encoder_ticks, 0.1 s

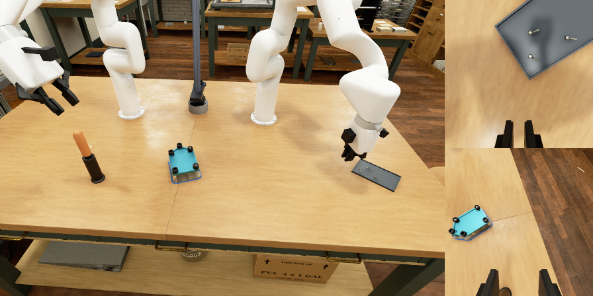R joints -10 0 5 102 36 74 -88, 576 -242 1120, 15 55 -82, 96 -26 0, 40. L joints -44 10 9 127 -9 49 79, 412 600 856, -13 1 -99, 94 31 -12, 11. Camera 1093 190 1427, -76 -5 -64, -7 100 1
1938,2053,2110,3210,2456,2885,1043,40,1542,2164,2154,3494,1950,2605,2942,11

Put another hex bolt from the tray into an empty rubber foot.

1938,2054,2110,3209,2456,2886,1043,40,1533,2209,2110,3453,1983,2611,3104,11
